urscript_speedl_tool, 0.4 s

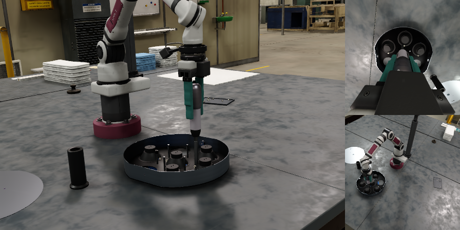R 45 273 994, 0 100 0, -60 0 -80, 35. Camera 435, -1 27 96, 100 5 0

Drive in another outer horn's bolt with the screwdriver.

speedl(in_tool([0.000, -0.002, -0.005, 0.00, 0.00, 0.00]), a=5)
rq_move(255)
